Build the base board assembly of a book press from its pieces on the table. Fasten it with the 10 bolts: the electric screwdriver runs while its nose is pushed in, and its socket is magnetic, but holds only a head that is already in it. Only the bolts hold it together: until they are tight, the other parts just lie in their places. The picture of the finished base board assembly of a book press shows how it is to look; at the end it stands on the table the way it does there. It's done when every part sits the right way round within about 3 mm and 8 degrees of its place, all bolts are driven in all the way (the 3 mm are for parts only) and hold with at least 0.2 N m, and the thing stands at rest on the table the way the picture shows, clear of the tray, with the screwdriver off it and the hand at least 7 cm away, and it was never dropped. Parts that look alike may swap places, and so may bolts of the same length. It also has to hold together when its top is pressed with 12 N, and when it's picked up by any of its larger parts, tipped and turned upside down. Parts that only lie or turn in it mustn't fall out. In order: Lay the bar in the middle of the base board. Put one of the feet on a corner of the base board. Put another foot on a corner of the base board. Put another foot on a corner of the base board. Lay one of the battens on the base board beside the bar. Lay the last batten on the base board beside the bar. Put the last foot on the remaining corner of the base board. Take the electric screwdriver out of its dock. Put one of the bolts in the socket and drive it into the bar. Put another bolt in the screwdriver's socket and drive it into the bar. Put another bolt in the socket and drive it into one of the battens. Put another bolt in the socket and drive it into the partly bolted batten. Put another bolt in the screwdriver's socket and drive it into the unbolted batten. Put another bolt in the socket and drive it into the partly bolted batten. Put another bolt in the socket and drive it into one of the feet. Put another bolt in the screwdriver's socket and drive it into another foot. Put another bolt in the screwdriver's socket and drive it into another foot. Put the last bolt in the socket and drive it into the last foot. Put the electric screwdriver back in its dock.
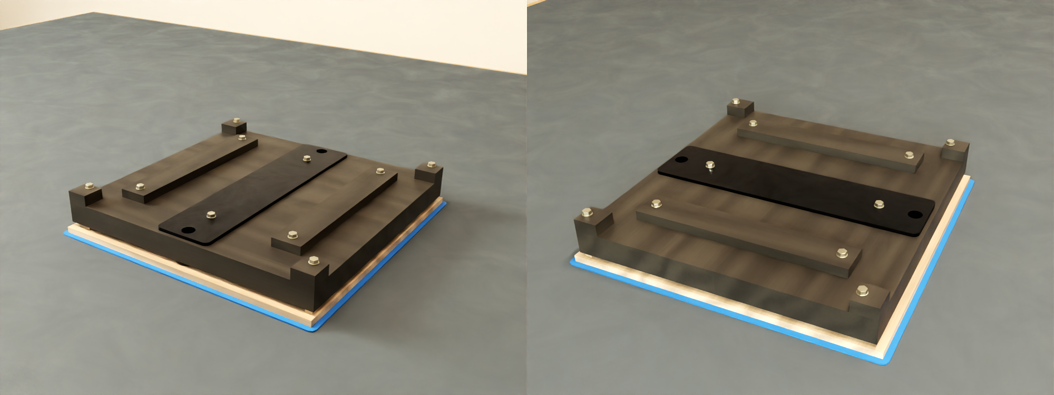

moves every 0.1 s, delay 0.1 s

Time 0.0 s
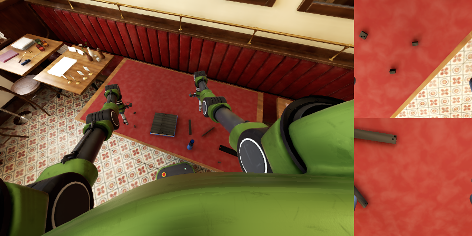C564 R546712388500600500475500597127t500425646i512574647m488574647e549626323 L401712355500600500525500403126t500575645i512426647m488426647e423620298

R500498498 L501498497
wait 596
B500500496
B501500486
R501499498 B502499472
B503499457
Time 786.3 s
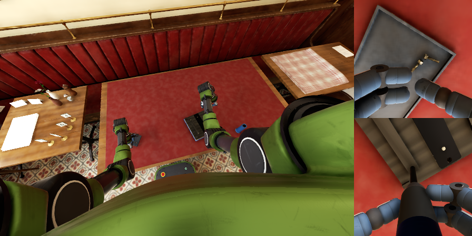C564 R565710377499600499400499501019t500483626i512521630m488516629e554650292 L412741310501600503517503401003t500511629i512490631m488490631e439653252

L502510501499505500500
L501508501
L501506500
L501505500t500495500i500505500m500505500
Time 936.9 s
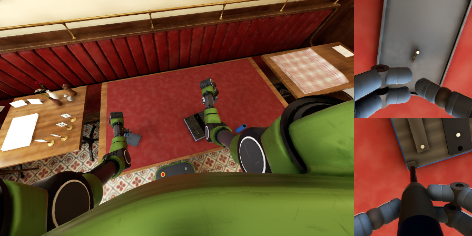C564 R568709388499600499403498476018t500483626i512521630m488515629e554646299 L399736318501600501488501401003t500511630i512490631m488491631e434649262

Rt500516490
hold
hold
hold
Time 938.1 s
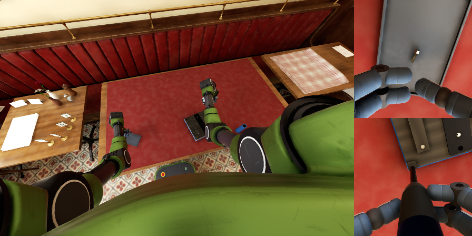C564 R568709388499600498403498476018t500483626i512521630m488515629e555646299 L399736318501600501488501401003t500511630i512490631m488491631e434649262

hold
hold
hold
hold
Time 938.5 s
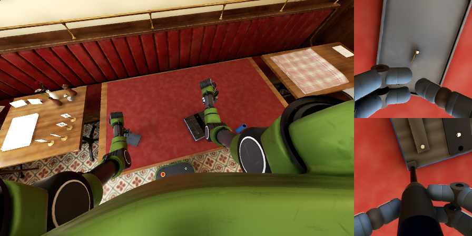C564 R568709388499600498403498476018t500483626i512521630m488515629e555646299 L399736318501600501488501401003t500511630i512490631m488491631e434649262

hold
R500512498
hold
hold
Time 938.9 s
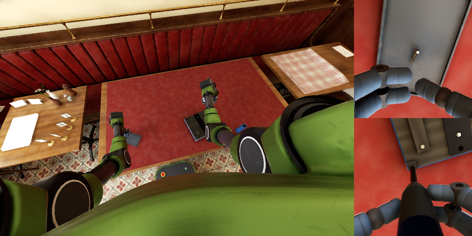C564 R568710388499600499403498476018t500483626i512521630m488515629e555646299 L399736318501600501488501401003t500511630i512490631m488491631e434649262

hold
hold
hold
hold
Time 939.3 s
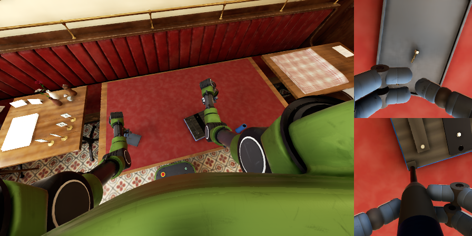C564 R568710388499600498403498476018t500483626i512521630m488515629e554646299 L399736318501600501488501401003t500511630i512490631m488491631e434649262

hold
hold
L502502500500499500500
L504509500500494500500
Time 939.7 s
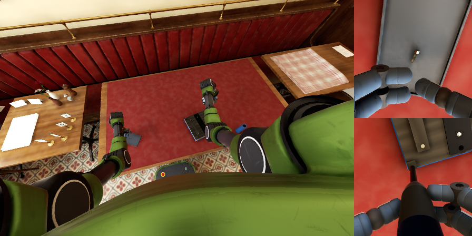C564 R568710388499600499403498476018t500483626i512521630m488515629e554646299 L399736318501600501488501401003t500511630i512490631m488491631e434649262

L505516501500491501500
R501512497 L505519501500490501500
L504518501500492501500
L503514500500495500500
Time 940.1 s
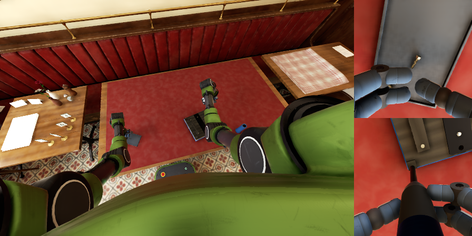C564 R568710388499600499403498476018t500483626i512521630m488515629e554646299 L400741318500600501496501400003t500511630i512490631m488491631e433648265

Rm500489494 L502511500
L502508500
L501506500
L501506500
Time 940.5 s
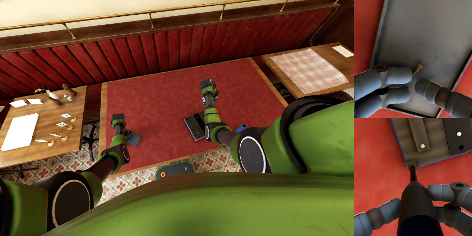C564 R568710388499600499403498476018t500483626i512521630m488515629e555646299 L401744318500600500499500400003t500511630i512490631m488491631e432647267

L501504500t500495500i500505500m500505500
R500512497
Li500505500
R500512497 Lt500498499i500502499m500502499
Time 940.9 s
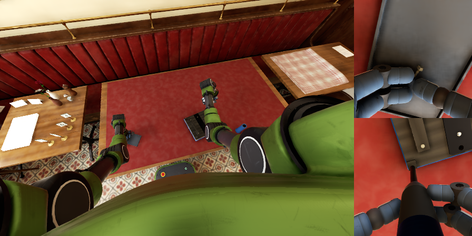C564 R568710388498600499403498476018t500483626i512521630m488515629e554646299 L401745318500600500499500400000t500507629i512493631m488494631e432647268

L501502501t500493495i500506496m500506496
Lt500488491i500510493m500511493
Lt500487490i500512493m500512493
L501497500t500489492i500509494m500510494
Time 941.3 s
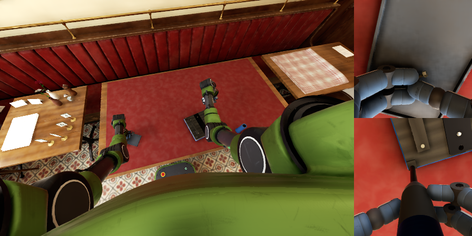C564 R568710388499600499403498476018t500483626i512521630m488515629e555646299 L401746318500600500499500400000t500503626i512497629m488498628e432647268

L501494500t500489492i500510495
L501490500t500490493i500509495m500508495
L501486500
L501482500t500491494i500508496m500507496
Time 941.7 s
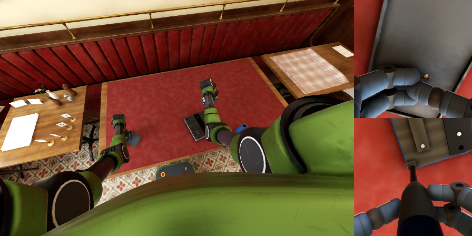C564 R568710388499600499403498476018t500483626i512521630m488515629e555646299 L401745318500600501499501400000t500503626i512498629m488499628e432647267

L501481500
Lt500492495i500507496m500506497
L502492500t500493496i500506497m500505497
Li500505497
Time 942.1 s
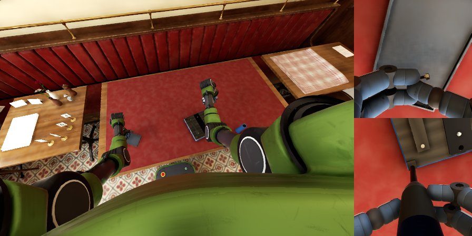C564 R568710388499600499403498476018t500483626i512521630m488515629e555646299 L401739318500600501499501400000t500503627i512498629m488499629e433649264

Lt500494497m500504498
Lt500495498i500504498m500503498
Lt500496498i500503498
Lt500498499i500502499m500502499
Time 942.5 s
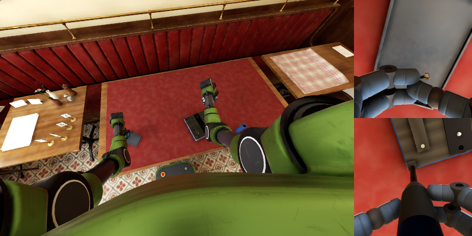C564 R568710388499600499403498476018t500483626i512521630m488515629e555646299 L401739318500600501499501400000t500503628i512498630m488497630e434649263

Lm500502499
hold
hold
Lm500503498
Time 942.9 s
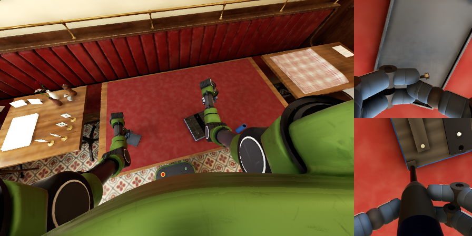C564 R568710388499600499403498476018t500483626i512521630m488515629e555646299 L401739318500600501499501400000t500503628i512498630m488497630e434649263

hold
hold
hold
hold
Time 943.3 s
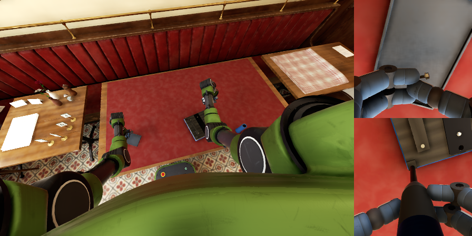C564 R568710388499600499403498476018t500483626i512521630m488515629e555646299 L401739318500600501499501400000t500503628i512498630m488497630e434649263

hold
hold
hold
hold
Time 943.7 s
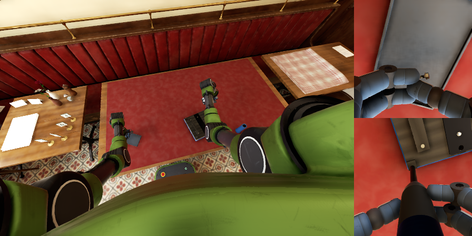C564 R568710388499600499403498476018t500483626i512521630m488515629e555646299 L401739318500600501499501400000t500503628i512498630m488497630e434649263

hold
hold
hold
hold
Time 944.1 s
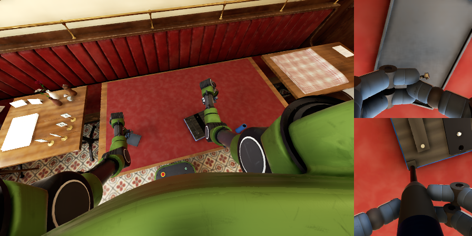C564 R568710388499600499403498476018t500483626i512521630m488515629e555646299 L401739318500600501499501400000t500503628i512498630m488497630e434649263

hold
hold
hold
hold
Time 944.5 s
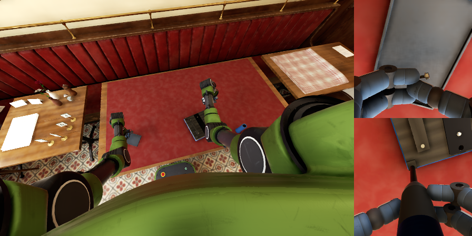C564 R568710388499600499403498476018t500483626i512521630m488515629e555646299 L401739318500600501499501400000t500503628i512498630m488497630e434649263

hold
R500510497 L505497501502497499500
R501506497 L513492503505492497500
R501502497 L527489505509484492500
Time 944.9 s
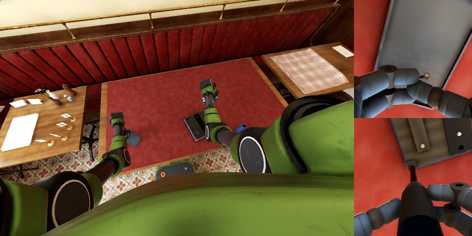C564 R568710388499600499403498476018t500483626i512521630m488515629e555646299 L401739318500600501499501400000t500503628i512498630m488497630e434649263

R501498497t500516491 L541488507512477486500
R500494497 L553490509512471480500
R500489497 L559492510510468475500
R497485495500500501500t500515491i500483492 L561493511506467472500
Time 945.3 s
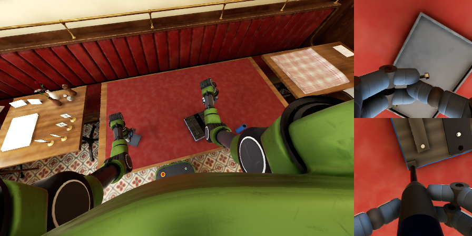C564 R568709387498600499403498476018t500484626i512521631m488515629e554647297 L411735320510599512520510403000t500503628i512498630m488497630e436652255

R492480492500501503500m500490494 L560493512501467470500
R482479485499503507500t500514491 L560494511497467470500
R470484476499506511500i500484492m500491494 L560494511494466470500
R460490468499508514500t500514492 L561494511493466471500
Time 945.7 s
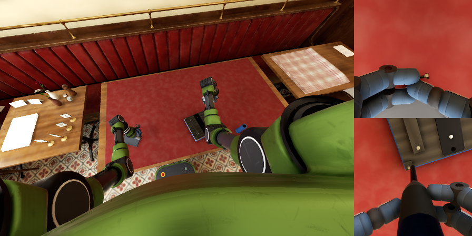C564 R565704384495600498403494477018t500483627i512521631m488515630e554648294 L432733325533591524558500419000t500503628i512498630m488497630e438653251

R454494463499509516500i500484493 L561493511494465472500
R451496460499509517500 L557494510496468476500
R450497459499509517500t500513493 L548495507498473480500
R449498459499509517500i500485493 L534496505500480486500
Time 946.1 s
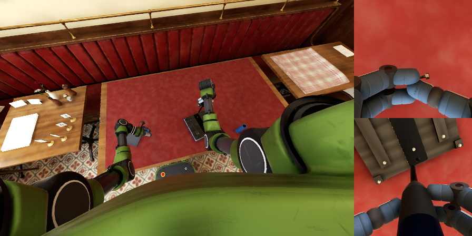C564 R553702375481598499403481485018t500483627i512521631m488515630e553651287 L449731329546583532578479441000t500503628i512498630m488497630e440654248

R449499460499509517500 L520498502500488491500
R449500460499509518500
R449500460499509518500
R449500460499509518500 L501500499501499499500
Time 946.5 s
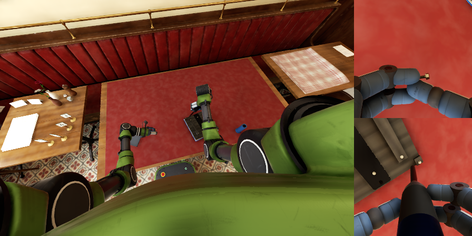C564 R535702361461592501408462496018t500483627i512521631m488515630e553655274 L458730331550577540584469455000t500503628i512498630m488497630e443655244

R449500459499509518500m500492495
R449501458499509518500
R449501458499509518500
R449501458499510518500
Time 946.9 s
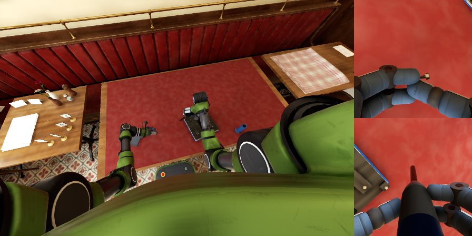C564 R521702350447585504415447504018t500483627i512521631m488515630e553656265 L458730331550576541584469455000t500503628i512498630m488497630e443655243

R449500459499510518500
R449501459499509518500
R449501460499509517500
R454501464499508516500
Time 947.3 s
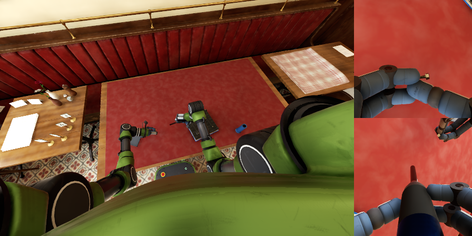C564 R505702338434574509427433513018t500483627i512521631m488515630e556656253 L458730331550576541584469455000t500503628i512498630m488497630e443655243

R462501470499507514500
R473500478499505510500
hold
R493500493
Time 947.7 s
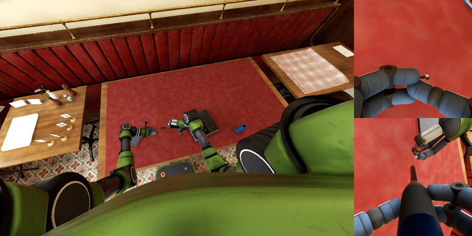C564 R492702328424564514439423519018t500483627i512521631m488515630e560656245 L458730331550576541584469455000t500503628i512498630m488497630e443655244

hold
R499500499500500501500
R500499499
hold
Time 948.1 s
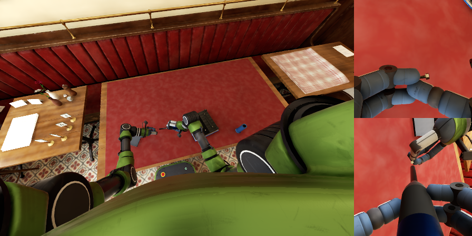C564 R490702327423562515441422520018t500483627i512521631m488515630e561656244 L458730331550576541584469455000t500503628i512498630m488497630e443655244

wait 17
Ri500486494
hold
hold
hold
hold
hold
hold
hold
hold
hold
R500500499
R496503501499501500500 L501499501
R491508502498502500500 L502499502
R488510503497502500500
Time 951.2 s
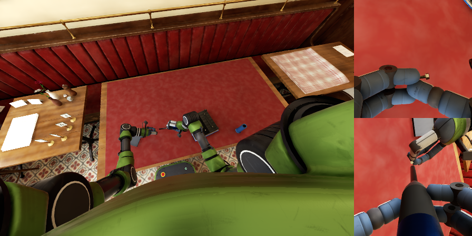C564 R490703327423562515441422520018t500483627i512521631m488515630e561656245 L458730331550576541584469455000t500503628i512498630m488497630e443655244

R487511503497502500500
R490508502
L500499500
R498501500499501500500
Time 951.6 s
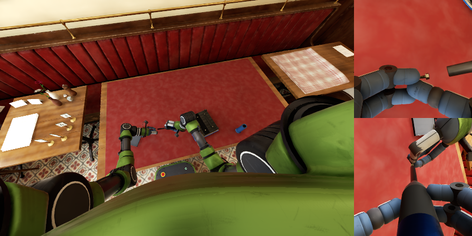C564 R486706328423562514442422524018t500483627i512521631m488515630e560656248 L458730331550576541584469455000t500503628i512498630m488497630e443655244

hold
Rm500491494
hold
hold
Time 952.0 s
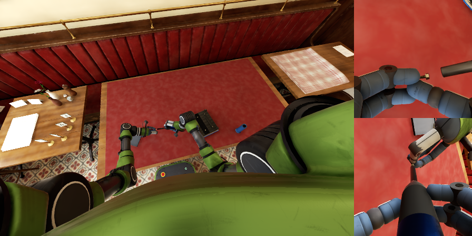C564 R486707328423562515442423525018t500483627i512521631m488515630e559656248 L458730332550576541584469455000t500503628i512498630m488497630e443655244

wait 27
L502499499
L503498499
L505497498
L505496498
L505496498
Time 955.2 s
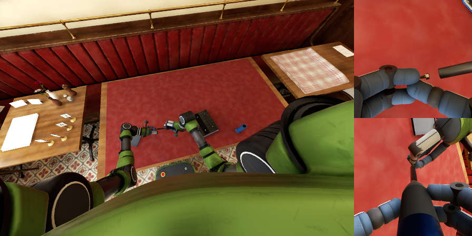C564 R486707328423562515442423525018t500483627i512521631m488515630e559656248 L459730332550576541584469455000t500503628i512498630m488497630e443655244

L504496498
L504496498
L503496498
L503497499
